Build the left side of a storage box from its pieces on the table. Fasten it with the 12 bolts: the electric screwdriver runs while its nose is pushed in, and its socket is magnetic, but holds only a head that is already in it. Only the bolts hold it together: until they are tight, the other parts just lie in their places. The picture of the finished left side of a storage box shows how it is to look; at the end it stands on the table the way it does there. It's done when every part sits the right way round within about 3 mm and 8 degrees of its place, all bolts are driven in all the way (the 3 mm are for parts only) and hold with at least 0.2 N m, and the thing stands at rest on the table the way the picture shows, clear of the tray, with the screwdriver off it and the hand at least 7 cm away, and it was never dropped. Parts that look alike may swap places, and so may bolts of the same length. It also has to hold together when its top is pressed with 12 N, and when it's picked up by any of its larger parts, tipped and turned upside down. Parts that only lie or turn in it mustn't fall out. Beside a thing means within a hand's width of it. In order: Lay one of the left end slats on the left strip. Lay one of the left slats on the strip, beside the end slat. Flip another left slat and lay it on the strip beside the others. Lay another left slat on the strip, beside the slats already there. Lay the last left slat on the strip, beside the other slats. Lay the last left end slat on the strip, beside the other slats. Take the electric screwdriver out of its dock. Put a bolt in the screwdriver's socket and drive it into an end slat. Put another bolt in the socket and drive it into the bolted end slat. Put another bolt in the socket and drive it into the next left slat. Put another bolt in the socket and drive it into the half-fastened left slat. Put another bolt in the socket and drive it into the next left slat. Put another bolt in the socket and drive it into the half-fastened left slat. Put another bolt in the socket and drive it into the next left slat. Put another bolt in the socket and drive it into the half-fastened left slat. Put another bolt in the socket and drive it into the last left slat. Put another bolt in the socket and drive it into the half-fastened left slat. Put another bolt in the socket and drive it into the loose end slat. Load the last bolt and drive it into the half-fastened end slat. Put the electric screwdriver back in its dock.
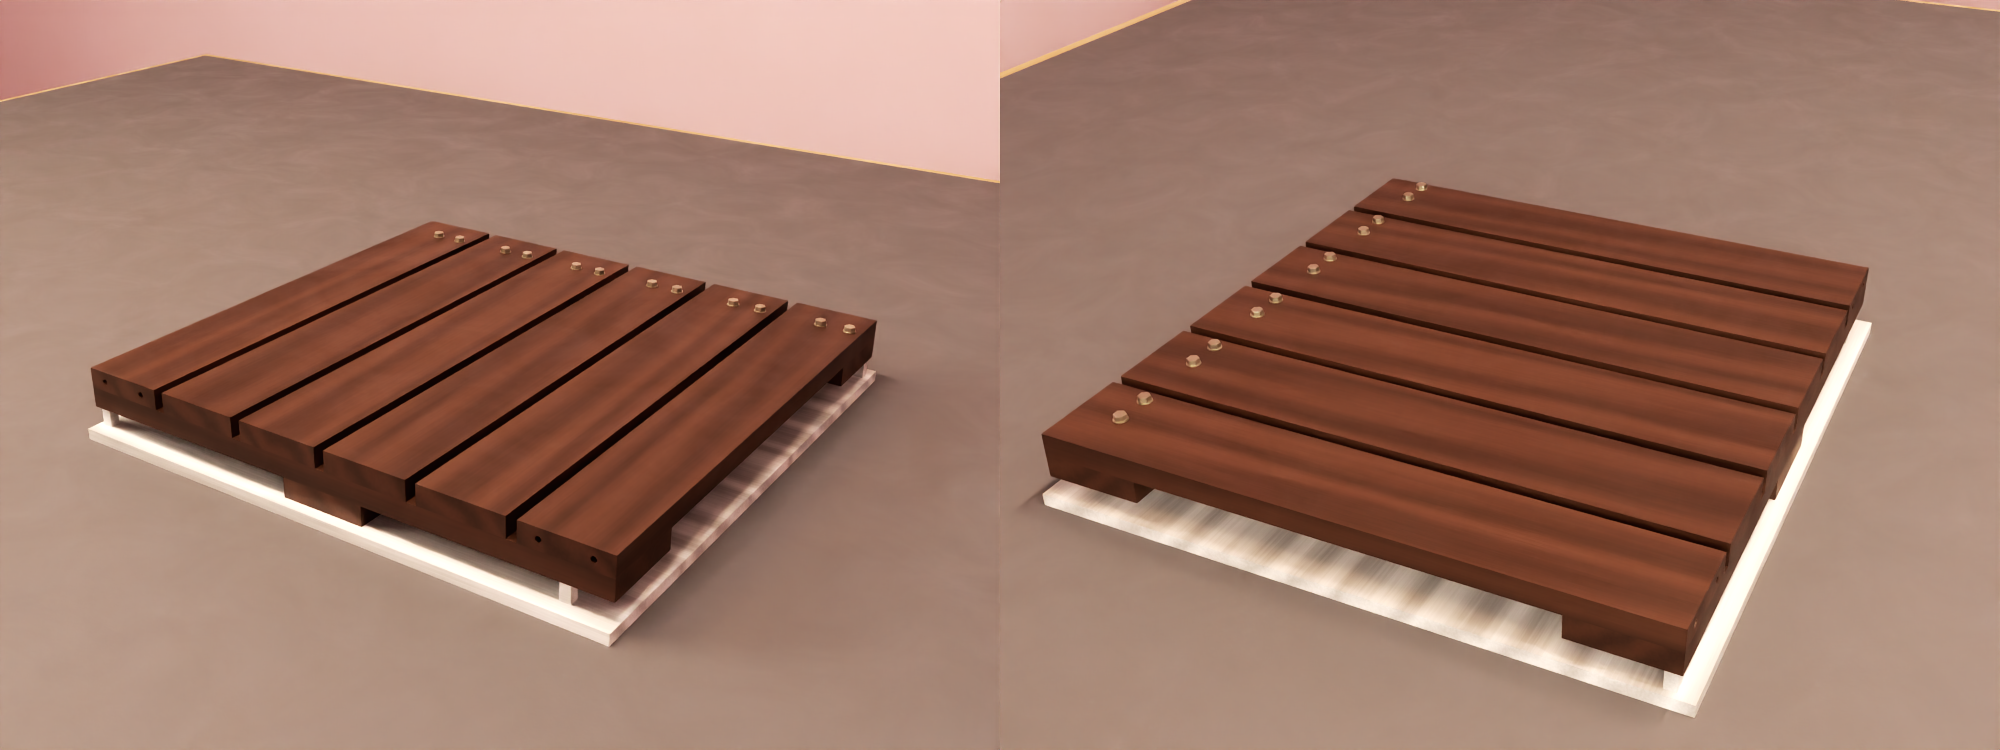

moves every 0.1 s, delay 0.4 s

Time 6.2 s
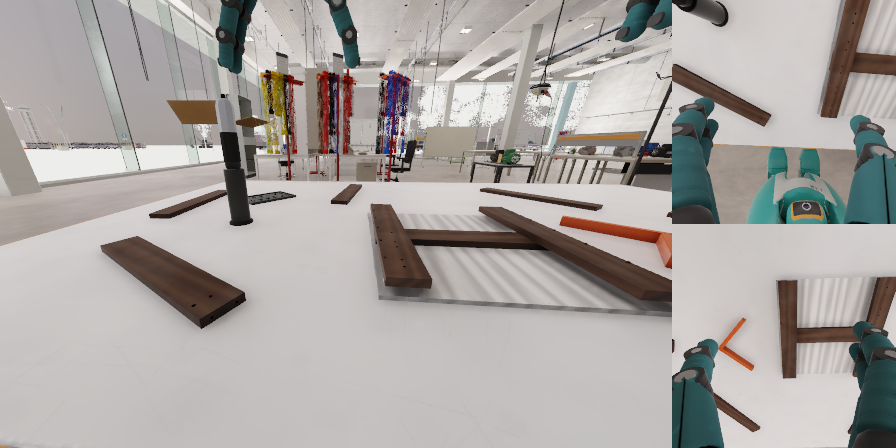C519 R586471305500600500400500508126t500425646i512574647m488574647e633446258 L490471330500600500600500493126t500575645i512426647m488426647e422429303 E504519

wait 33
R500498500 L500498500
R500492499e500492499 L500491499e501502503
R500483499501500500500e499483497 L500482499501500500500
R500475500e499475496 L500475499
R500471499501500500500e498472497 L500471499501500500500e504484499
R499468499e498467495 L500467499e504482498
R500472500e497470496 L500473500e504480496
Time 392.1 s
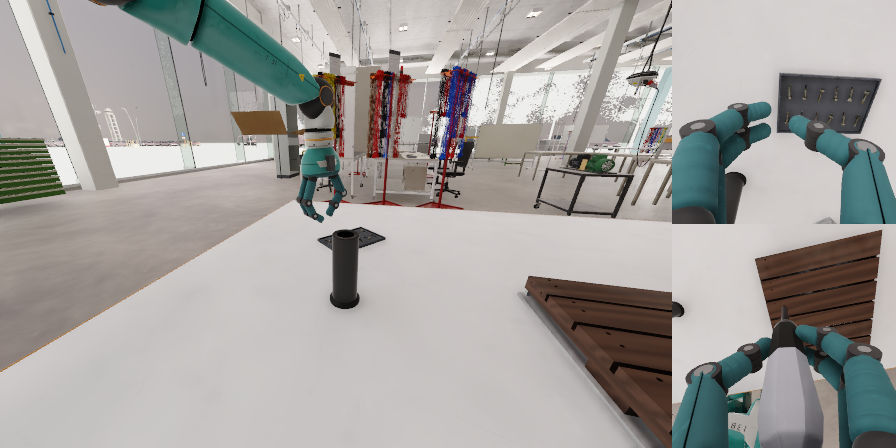C520 R583486294501600500593499462019t500482643i512519645m488518646e623447234 L494538372506600504580493559015t500513638i512481643m488481642e442455319 E520520

R517498484 Lt500492484i500509487m500509487
R511499490 Lt500498494i500500499m500499499
Lt500502501i500498503
R501499499 Lt500508507i500493506m500493506
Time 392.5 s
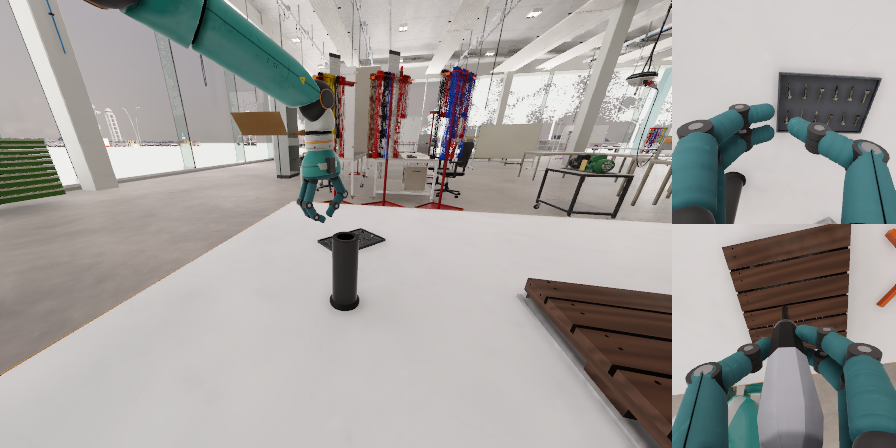C520 R597487282500600500593500464019t500482643i512519645m488518645e629447217 L494539372506600504580493559007t500510633i512487636m488487636e442456319 E520520

Lt500508507i500493506m500493506
Lt500508507i500494505m500494505
Lt500504504
hold
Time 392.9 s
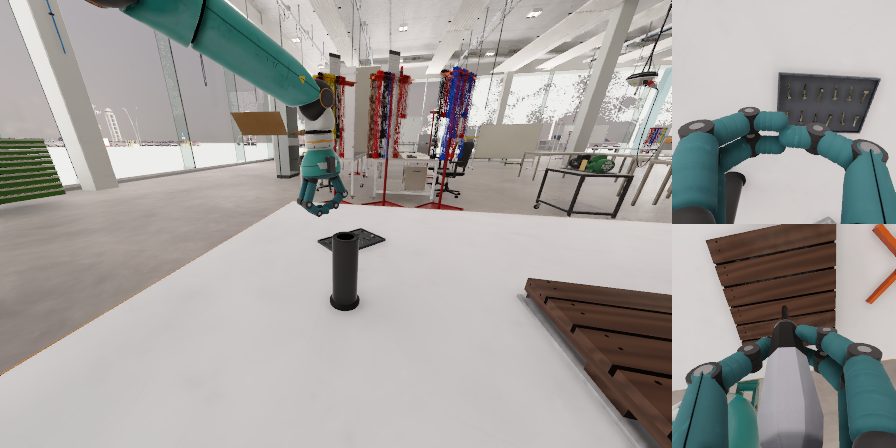C520 R603487277500600500594500465019t500482643i512519645m488518645e630447210 L494539372506600504580493559000t500505621i512495624m488494624e442455319 E520520

hold
hold
hold
hold
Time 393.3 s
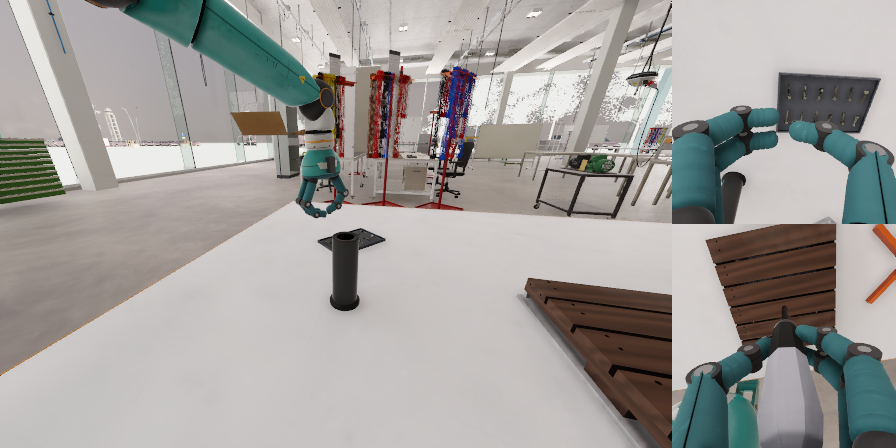C520 R603487277500600500594500465019t500482643i512519645m488518645e630447210 L494539372506600504580493559010t500514629i512487630m488487630e442455319 E520520

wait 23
L500503499
L500507498
L501514497500501500500
L502520497
L503526497
L503529497
L502526497500501500500
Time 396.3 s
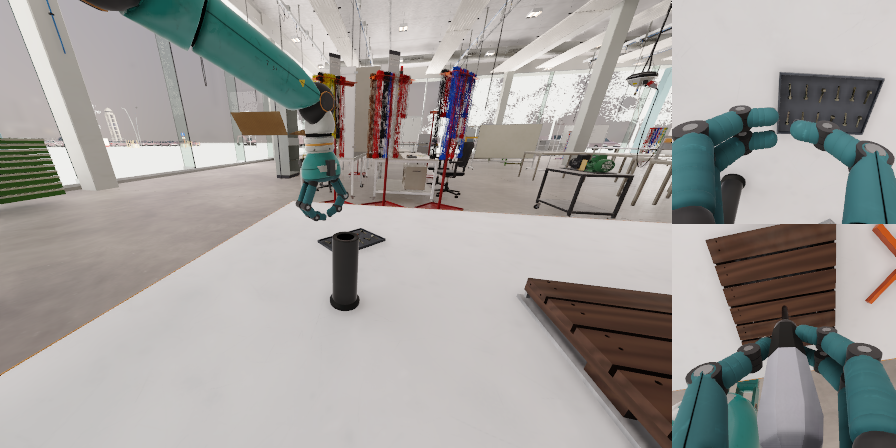C520 R603487277500600500594500465019t500482643i512519645m488518645e630447210 L494541372506600504580493559010t500514630i512487631m488487630e442456319 E520520

L501521497e506509501
L501516498
L501511499
L500506500
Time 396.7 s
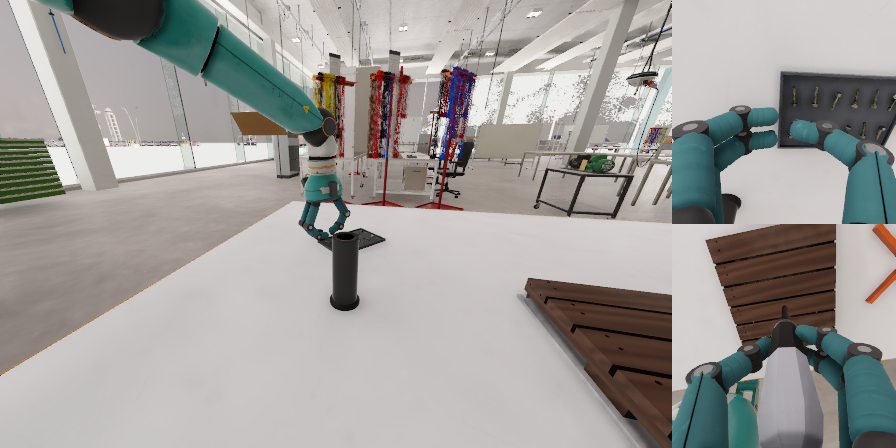C520 R603487277500600500594500465019t500482643i512519645m488518645e630447210 L495553371506600504581493559010t500514630i512487631m488487630e444462319 E520520

L500504500
hold
hold
L499501500
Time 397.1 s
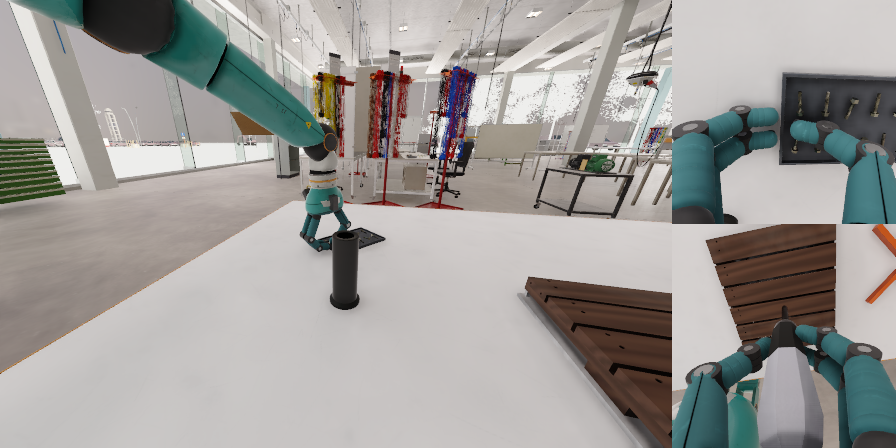C520 R603487277500600500594500465019t500482643i512519645m488518645e630446210 L495558370506600504581493558010t500514630i512487631m488487630e446465319 E520520

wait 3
Lt500495501i500505500m500504500
hold
L499500500i500505500m500505501
Lt500497501i500500499m500505501
Lt500497501i500499500m500499500
Lt500499500i500501499m500501499
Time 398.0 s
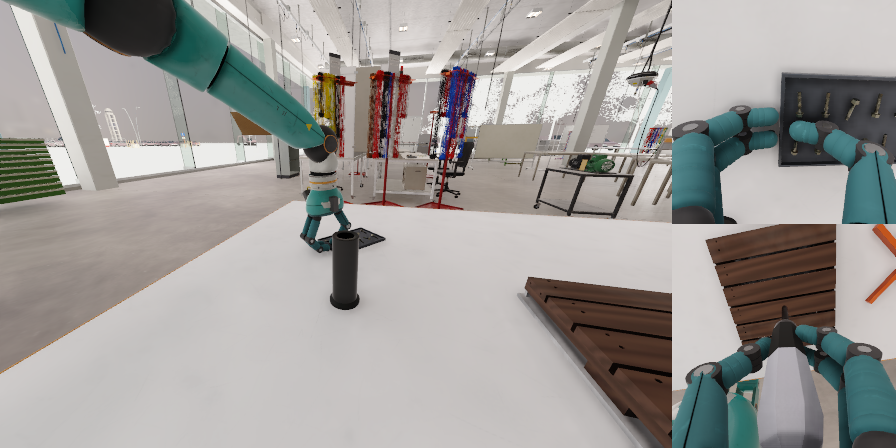C520 R603487277500600500594500465019t500482643i512519645m488518645e630446210 L495559370506600504581493558008t500513629i512488631m488488630e446466320 E520520

Lt500499498i500504498m500504497
Lm500505498
R500499500 Li500504499
hold
Lm500503499
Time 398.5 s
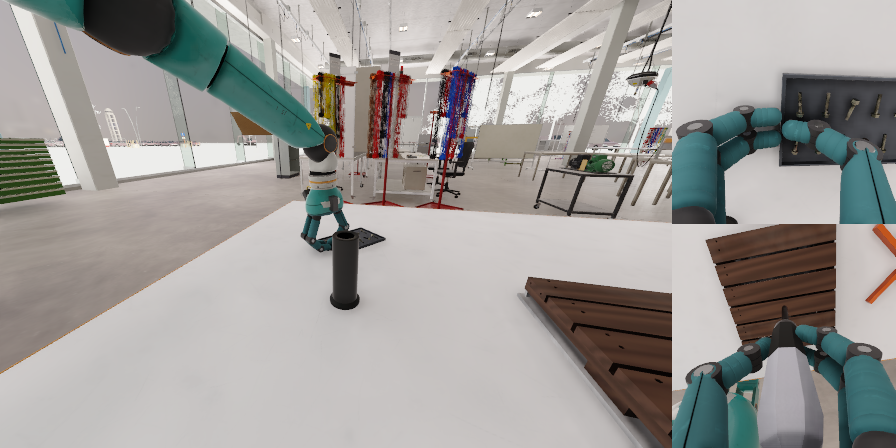C520 R603487277500600500594500465019t500482643i512519645m488518645e630447210 L495558370506600504581493558000t500507629i512490631m488490631e446466320 E520520

Li500502499
hold
L500500500
L500500499
L499501499
L498501498500499500500
L496501496
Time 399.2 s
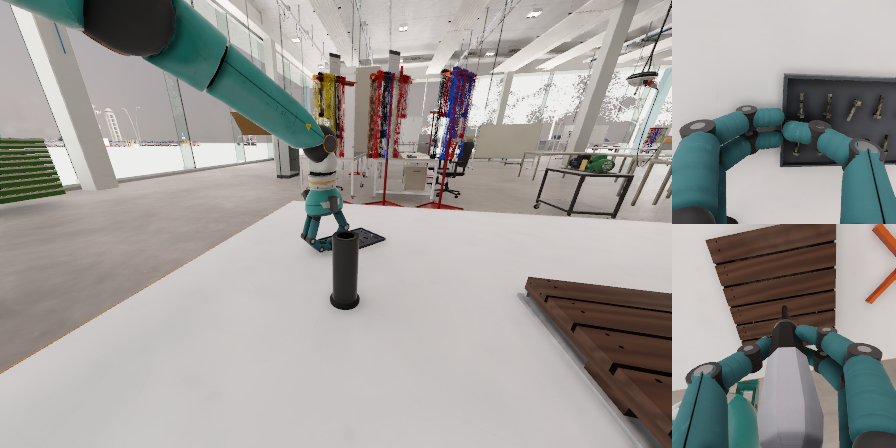C520 R603487277500600500594500465019t500482643i512519645m488518645e630446210 L495559370506600504581493558000t500508628i512492630m488492631e446466320 E520520

L494501494
L493502492499499501500
L491502490499499501500i500501500
L489503488499499501500
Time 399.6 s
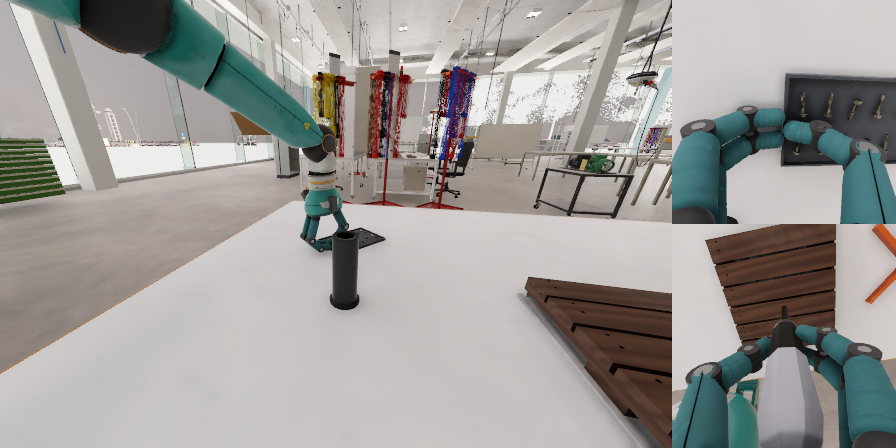C520 R603487277500600500594500465019t500482643i512519645m488518645e630446210 L495558370506600505581492559000t500509628i512493630m488493630e445465320 E520520

L486504488499498501500t500493496m500501499
L484505486499498501500t500491495i500501499
L483505485499498501500t500490495i500501499m500501499
L481505483
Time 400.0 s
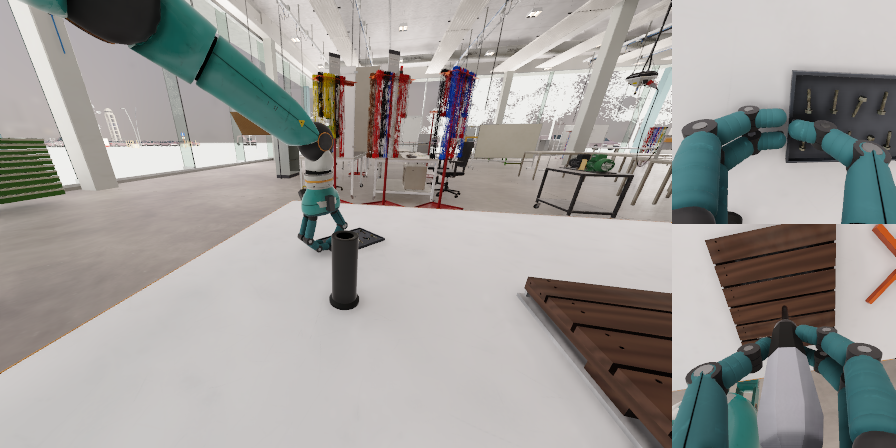C520 R603487277500600500594500465019t500482643i512519645m488518645e630446210 L493558367506600505580492560002t500513631i512494629m488495630e443463319 E520520

L479505481499498501500t500488494i500501499m500501499
L479505480499498501500m500502499
L478505480498498502500i500501500
L476505479498498502500t500488493i500501500
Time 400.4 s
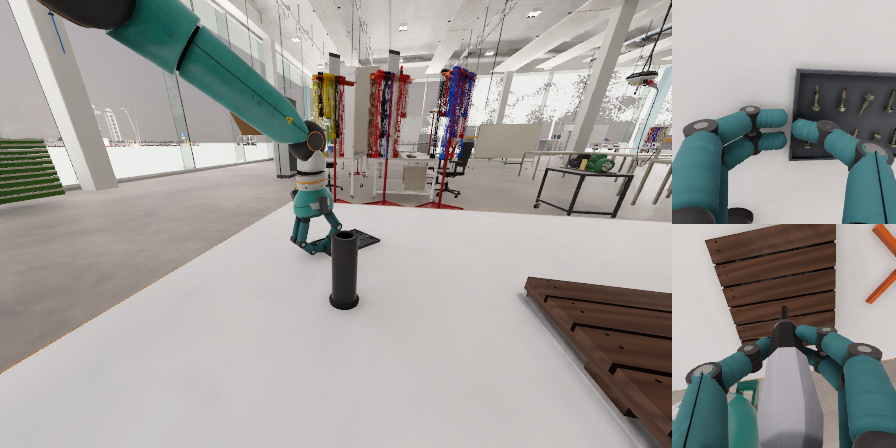C520 R603487277500600500594500465019t500482643i512519645m488518645e630446210 L489557363507600506578491561003t500515632i512495629m488495629e438460319 E520520

Rt500525488 L477504480499498501500i500501500
L478504479498498501500t500488493i500501499m500501500
L478504479498498502500i500502500
L478504479499498502500i500502499e486491495
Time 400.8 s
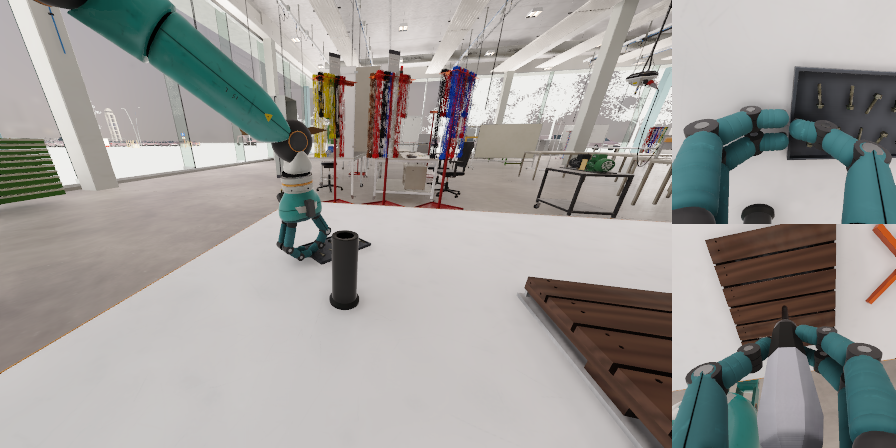C520 R603487277500600500594500465019t500482643i512519645m488518645e630446210 L483557357507600506577491563000t500514631i512496628m488497628e431456318 E520520

L478505479499498501500t500488492m500501499
L479504480t500488492i500501499m500502499
L478504480498498501500t500488492i500501499
L480503482t500488493i500502499m500503499e480501494
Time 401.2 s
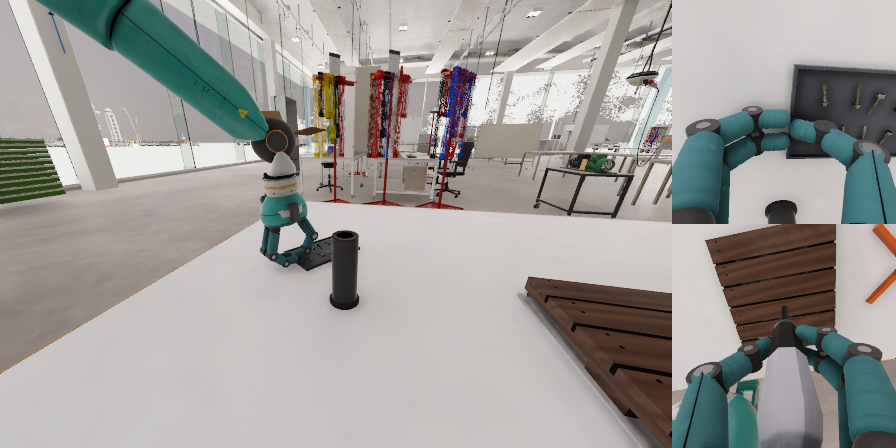C520 R603487277500600500594500465019t500482643i512519645m488518645e630446210 L477557350506600506575492565000t500512631i512497628m488498628e424452316 E520520

Re499498500 L481503483t500487492i500503499
L483503484499499501500i500503499m500503499
L484503485t500487492i500503499m500503498
L485503487i500504499m500504498
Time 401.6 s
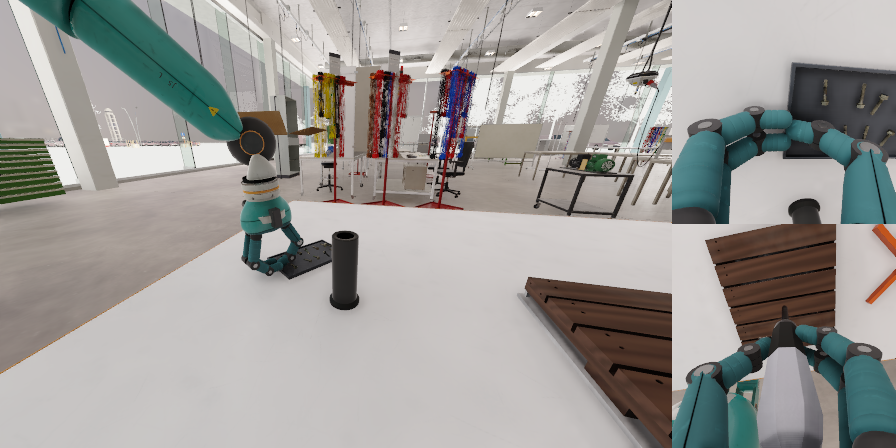C520 R603487277500600500594500465019t500482643i512519645m488518645e630446210 L470558343506600505574492567000t500510630i512498627m488499627e418450314 E520520

L486503488499499501500
L488503489t500488492i500504498
L489503489t500487492m500505498e490503496
L490503490499499501500
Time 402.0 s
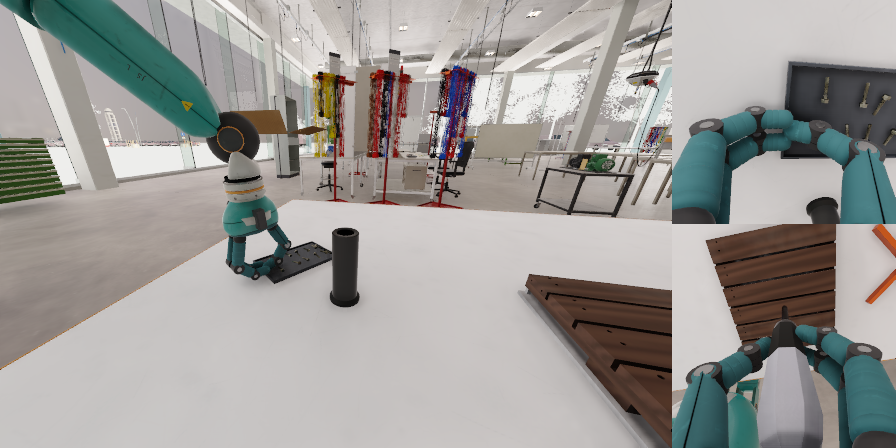C520 R599486278500600500593500464019t500482643i512519645m488518645e626445211 L463557340507600505574492567000t500508629i512499627m488499628e409449314 E520520

L490500491e490505496
L491500493i500504497m500505497
L493503495500499501500t500487491i500505497
L495500496
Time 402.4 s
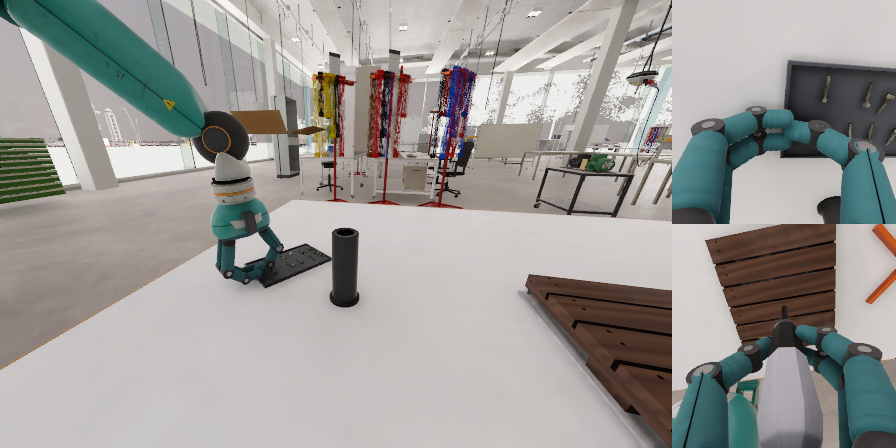C520 R599486278500600500593500464019t500482643i512519645m488518645e626445211 L460557338506600505574492567000t500508630i512500628m488500628e405449312 E520520

Lt500488492
Ri500479492 L497503498
Lm500506497
L497500498i500506497
